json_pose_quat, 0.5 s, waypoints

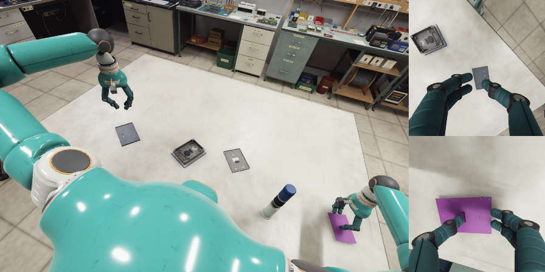R 435 -544 791, -12 -4 -99, 95 27 -12, 48, tips 0 -33 145, 12 32 147, -12 32 146. L 380 420 1053, 0 0 -100, -64 77 0, 16, tips 0 17 145, 12 -16 147, -12 -16 147. Base. Camera -32 -62 1530, 64 20 -74, 38 -92 8
{"right": {"position": [0.435, -0.544, 0.791], "rotation": [0.036, -0.602, -0.796, 0.049], "gripper": 0.048, "thumb": [0.000, -0.033, 0.145], "index": [0.012, 0.032, 0.147], "middle": [-0.012, 0.032, 0.146]}, "left": {"position": [0.380, 0.420, 1.053], "rotation": [0.001, -0.341, 0.940, 0.001], "gripper": 0.016, "thumb": [0.000, 0.017, 0.145], "index": [0.012, -0.016, 0.147], "middle": [-0.012, -0.016, 0.147]}, "base": [0.000, 0.000, 0.000]}

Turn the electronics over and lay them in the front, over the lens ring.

{"right": {"position": [0.435, -0.544, 0.790], "gripper": 0.040, "thumb": [0.000, -0.027, 0.145], "index": [0.012, 0.029, 0.146], "middle": [-0.012, 0.029, 0.146]}, "left": {"position": [0.380, 0.420, 1.052], "thumb": [0.000, 0.017, 0.146]}}
